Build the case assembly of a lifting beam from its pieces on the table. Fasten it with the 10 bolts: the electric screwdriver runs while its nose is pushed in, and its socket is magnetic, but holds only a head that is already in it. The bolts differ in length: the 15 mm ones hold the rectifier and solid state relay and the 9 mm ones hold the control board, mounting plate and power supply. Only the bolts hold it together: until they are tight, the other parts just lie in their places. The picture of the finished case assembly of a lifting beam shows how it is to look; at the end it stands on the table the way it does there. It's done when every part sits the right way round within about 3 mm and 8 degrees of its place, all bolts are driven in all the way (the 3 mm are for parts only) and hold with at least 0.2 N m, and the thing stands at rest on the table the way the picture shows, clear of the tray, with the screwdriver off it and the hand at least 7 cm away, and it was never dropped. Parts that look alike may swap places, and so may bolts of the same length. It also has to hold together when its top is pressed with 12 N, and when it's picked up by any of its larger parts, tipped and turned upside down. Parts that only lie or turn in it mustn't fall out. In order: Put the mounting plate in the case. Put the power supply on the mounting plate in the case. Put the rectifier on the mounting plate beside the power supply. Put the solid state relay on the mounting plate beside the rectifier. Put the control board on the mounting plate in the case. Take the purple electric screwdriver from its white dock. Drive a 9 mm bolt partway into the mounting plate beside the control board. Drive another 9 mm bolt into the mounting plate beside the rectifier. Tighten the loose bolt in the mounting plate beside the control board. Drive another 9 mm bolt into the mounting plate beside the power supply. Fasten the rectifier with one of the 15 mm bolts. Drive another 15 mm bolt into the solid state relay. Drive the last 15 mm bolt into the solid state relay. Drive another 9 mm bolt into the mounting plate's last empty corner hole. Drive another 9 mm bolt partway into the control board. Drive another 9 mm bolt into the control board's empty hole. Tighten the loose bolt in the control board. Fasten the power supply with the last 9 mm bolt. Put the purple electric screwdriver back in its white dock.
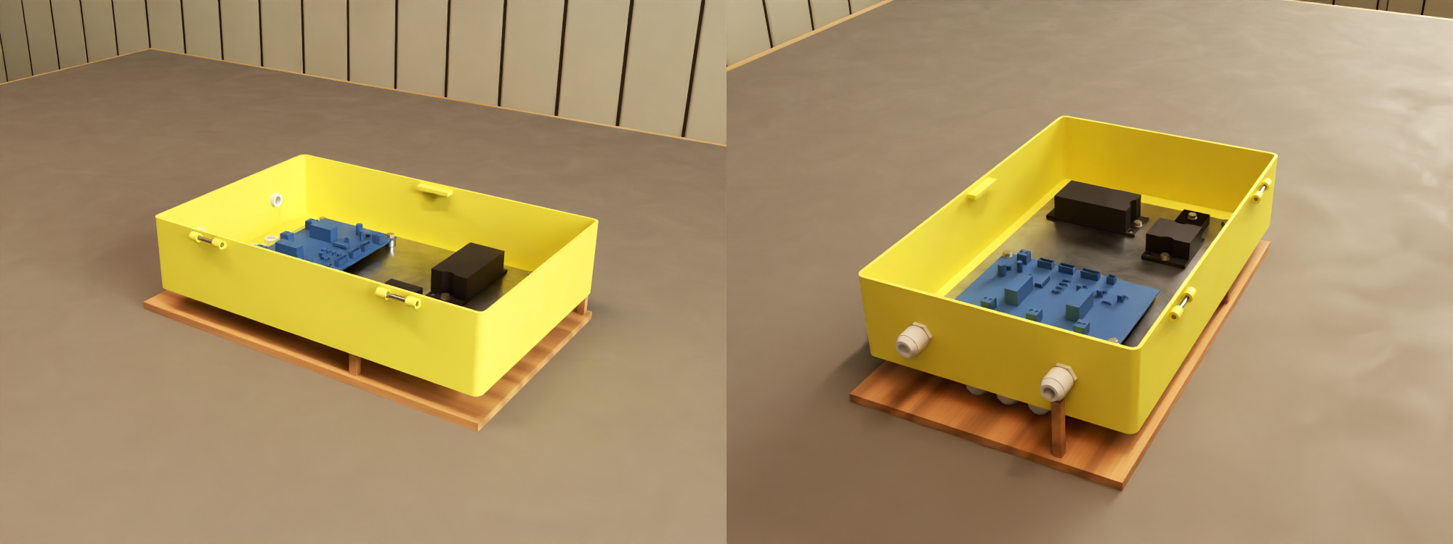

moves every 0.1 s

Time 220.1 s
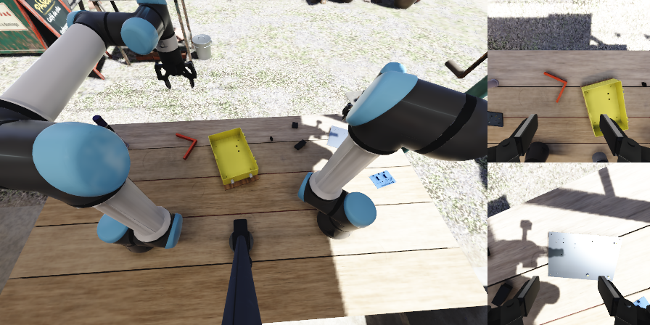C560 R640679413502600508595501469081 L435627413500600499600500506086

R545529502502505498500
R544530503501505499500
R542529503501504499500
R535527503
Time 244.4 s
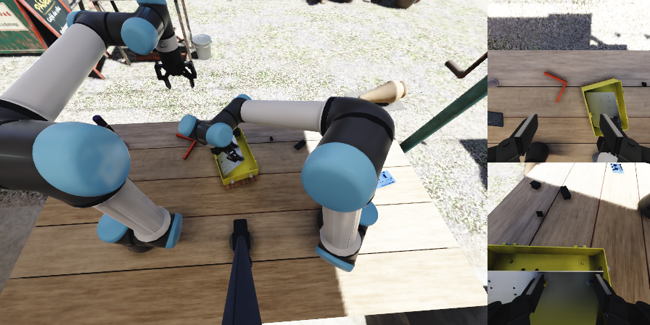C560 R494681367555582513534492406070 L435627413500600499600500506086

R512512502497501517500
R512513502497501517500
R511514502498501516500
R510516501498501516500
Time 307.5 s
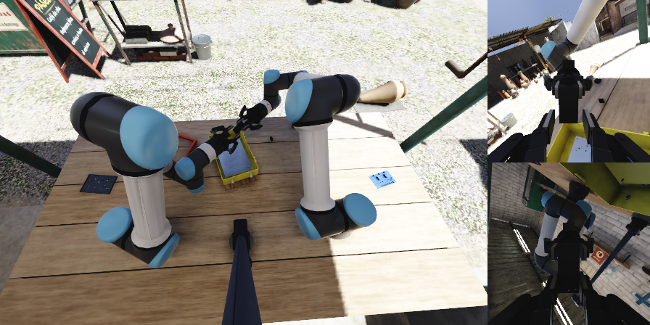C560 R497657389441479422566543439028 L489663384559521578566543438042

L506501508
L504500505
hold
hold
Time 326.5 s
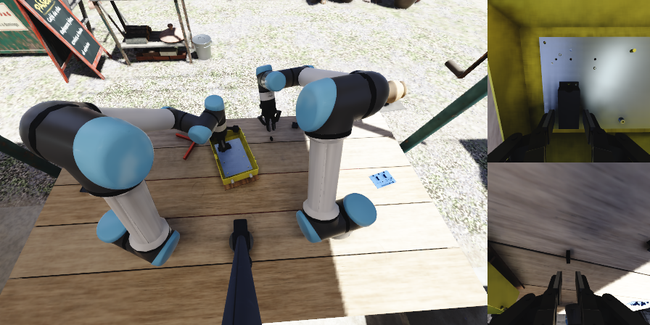C560 R537696415520586454592500539020 L471699389499600500534500406035

R502521493500497500500
R502520493 L500498500
R503518494 L500492500
R503515494 L500484500
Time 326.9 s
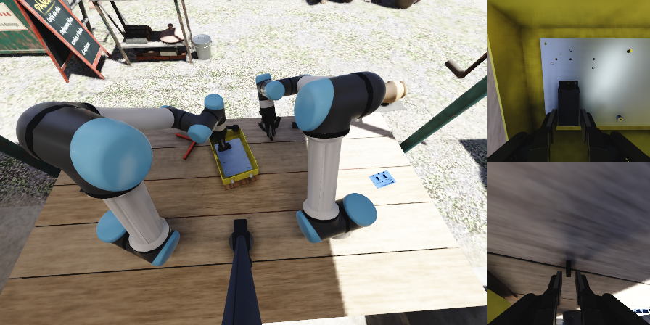C560 R538704412521586454591500541020 L471697389499600500534500406035

R503512493 L499478501
R502508495 L495477502
R501504497 L486477505500497500500
L477477509500494500500
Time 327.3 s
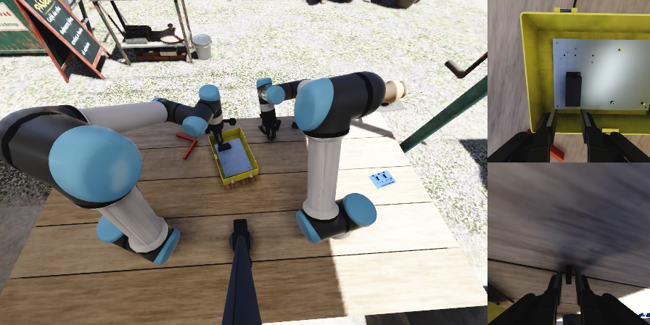C560 R539707411521586454591500541020 L466687390500600500537500407035

R500500500500499500500 L467478513500491500500
L458480515500489500500
L455483516499488500500
L455485517500487500500
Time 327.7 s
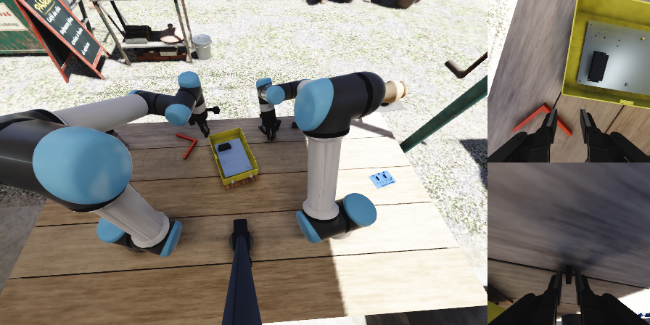C560 R539707411521586454591500542020 L448679397501600500552500414035

L457487517500488501500
L461488515500490501500
L471491511500493501500
L480494508
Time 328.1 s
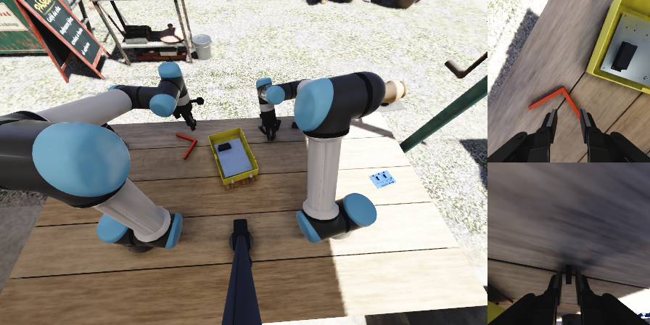C560 R539707411521586454591500542020 L433674403500600500562500422035

L490497504
hold
L501500500500500500500
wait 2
L500500500
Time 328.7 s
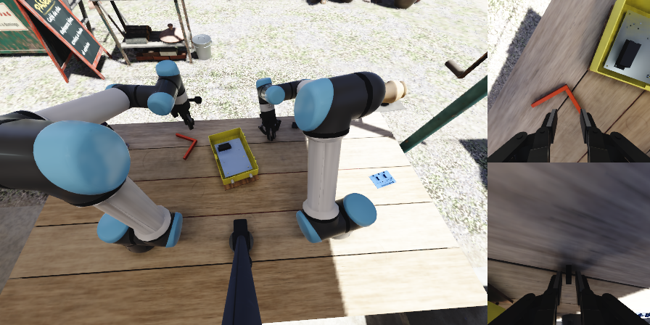C560 R539707411521586454591500542020 L432673403500600500563500422035

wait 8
R500500500500500500480
hold
hold
hold
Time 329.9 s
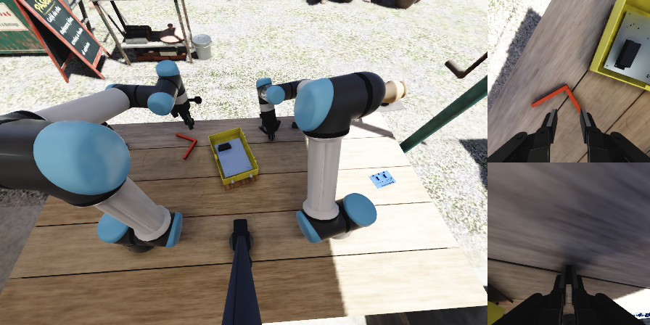C560 R539707411521586454591500542007 L432673403500600500563500422035

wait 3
R500498500
R500496500
R500494500
R500493500
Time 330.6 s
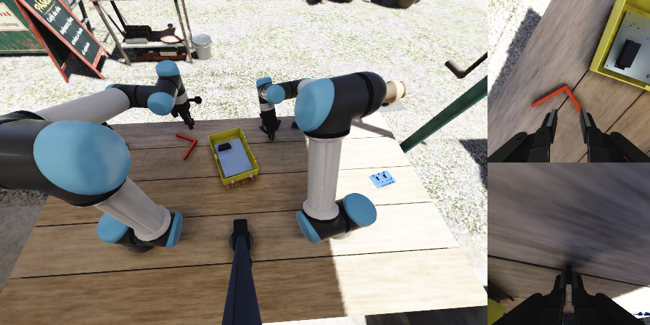C560 R539706411521586454591500542007 L432673403500600500563500422035

R500494500
hold
hold
R500500500
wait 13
R500499500 L501500500
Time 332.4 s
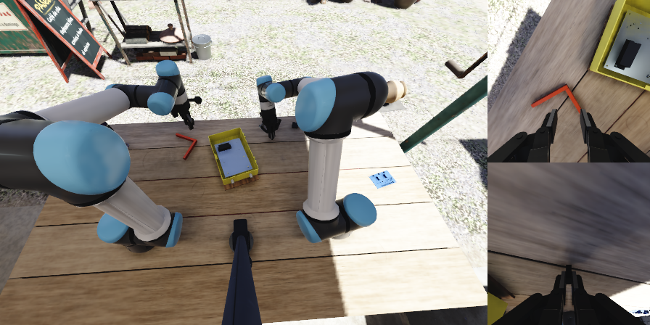C560 R539704411521586454591500542007 L432673403500600500563500422035

R500493500 L507498498501500500500
R498485499500500501500 L515496495502501500500
R491478496499499505500 L526493491507503498500
R482475492497498510500 L535492488513505497500
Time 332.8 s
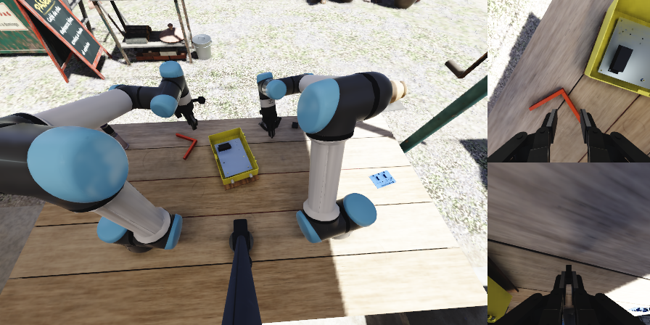C560 R537699410519587454591503542007 L438672401501600505561503421035

R475473489496496517500 L542490486518507495500
R470473486494495525500 L545489485520509493500
R467471485495495529500 L546488484520510491500
R467471485497494530500 L547488484520510490500
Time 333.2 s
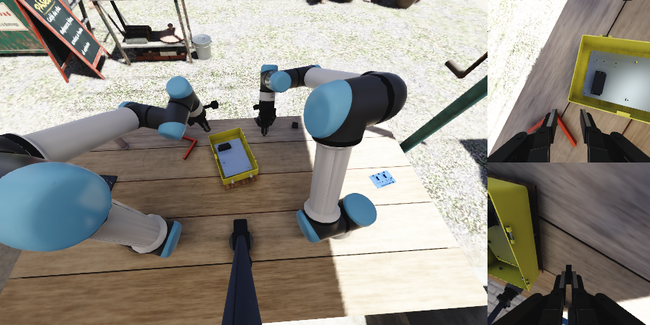C560 R525687404495586449581533548007 L457667395512594531552521417035

R467471485499494530500 L548488485520511489500
R468472486499495530500 L548489485519511488500
R469471487501496529500 L549490485518511487500
R471473487502497526500 L548493486515510488500
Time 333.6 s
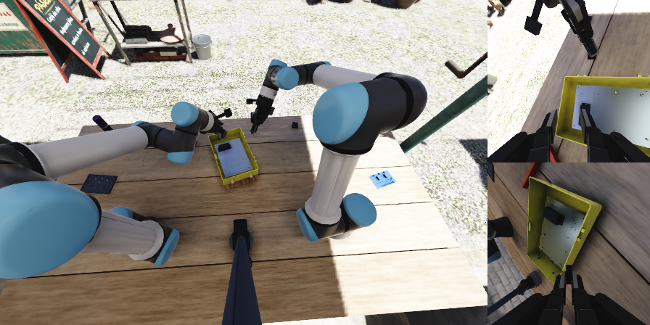C560 R511674398464577448556563554007 L478662389533579552544536418035

R477479490502498518500 L541497491510507491500
R484486493501499509500 L532501496505504495500
R491492496500500504500 L523506502
L515510507
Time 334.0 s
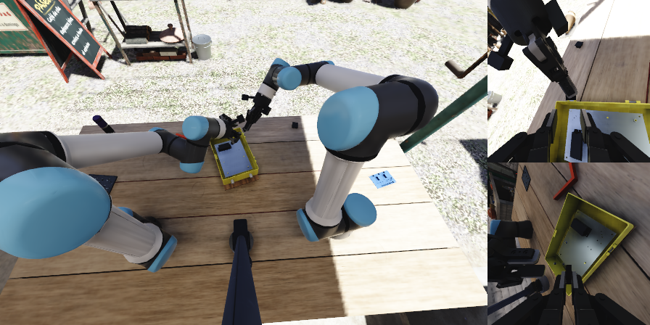C560 R503667394452571449543570557007 L493662387542571557541541419035

L510511510500500499500
L507511509
L504507505
hold
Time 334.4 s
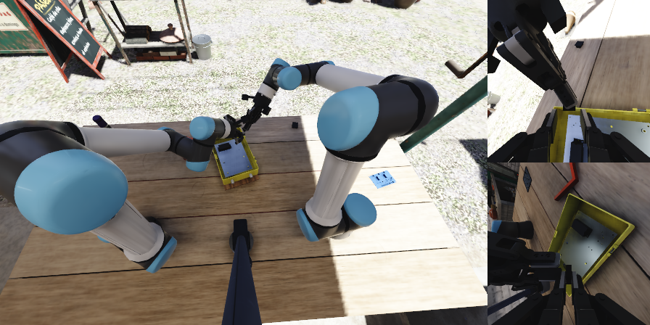C560 R503667394452571448543570557007 L496667390542571557542540419035

L500500500
hold
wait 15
L500501501
L500503502
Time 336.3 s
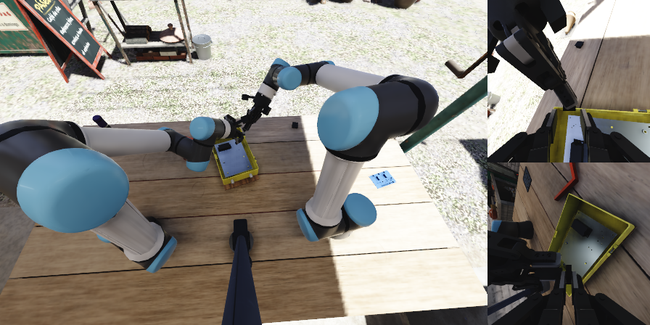C560 R503667394452571448543570557007 L496667390543570557542540419035

L500505502
L501504502
L502504503
L503504503
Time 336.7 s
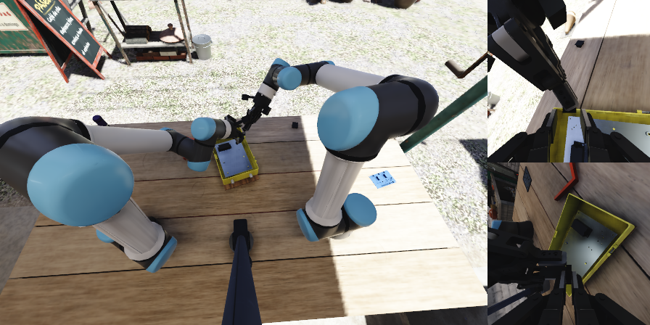C560 R503667394452571448543570557007 L497669391543570557542540419035

L502503502
hold
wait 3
L500500500500500500466
hold
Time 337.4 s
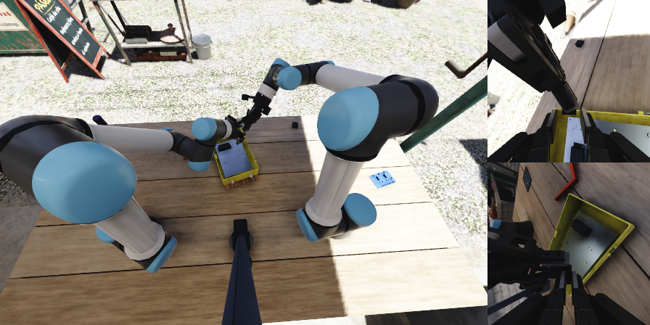C560 R503667394452571448543570557007 L497669392543570557542540419027

hold
hold
hold
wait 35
R500500500500500500514
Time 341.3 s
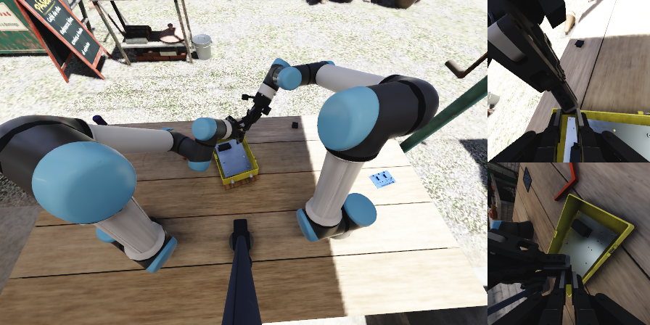C560 R503667394452571449543570557007 L497669392543570557542540419020

R500500500500500500512
hold
hold
hold
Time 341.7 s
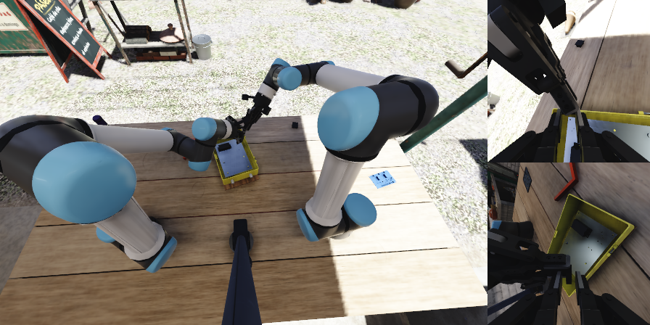C560 R503667394452571449543570557019 L497669392543570557542540419020

hold
R502497502
R506491506
R511489510
R515491511
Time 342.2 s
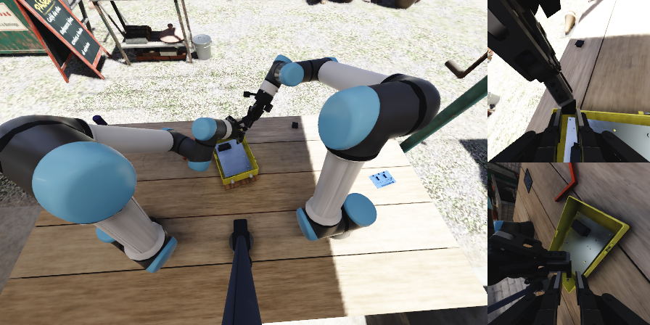C560 R506664397452571449543570557019 L497669392543570557542540419020

R521497514500502497505 L498503501498500501500
R530503519501505493500 L495508504495499504500
R538509522502509488511 L492513506490499508500
R542513523504513484500 L489517507483499512500
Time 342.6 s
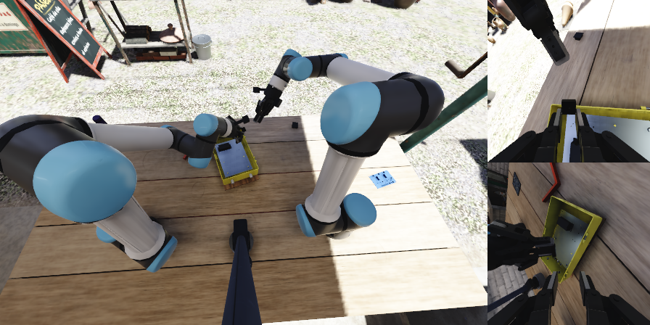C560 R518665404455576453554565554032 L495673393538577551540536416020

R544516524505516482508 L487518508479498516500
R544516523506518481500 L486518508477498518500
R543517523506520481505 L486518507476499518500
R543517523507521481500 L487519506475500517500
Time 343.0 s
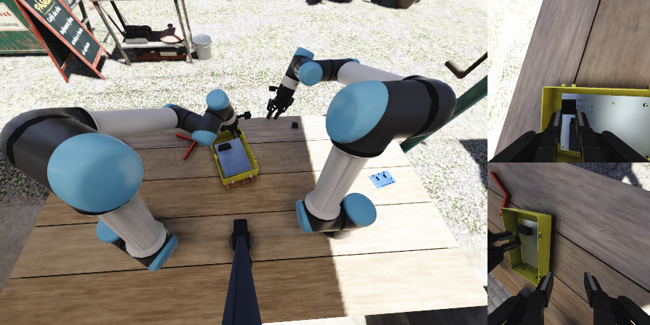C560 R537672415467589470581543540045 L489681397515596523535516408020

R543517523507522481500 L489521505479500514500
R544517523508523482500 L490524504486500510500
R544518523509524482500 L493525503493500505500
R544518523509524482500 L497521502498500502500
